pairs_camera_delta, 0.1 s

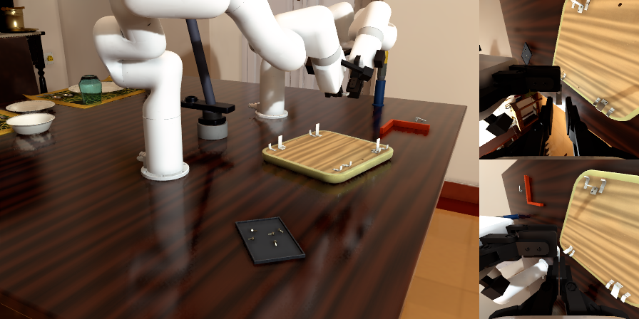R 260 -190 1217, 34 45 83, -34 88 -33, 1. L 313 -197 1227, -34 88 -33, 33 44 84, 19. Camera 454, 0 -93 -35

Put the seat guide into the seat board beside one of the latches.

R: position x=+0 y=+0 z=+0 grip=-1 | L: position x=+0 y=+0 z=+0 rotation rx=+0.0 ry=+0.1 rz=+0.1 grip=-19
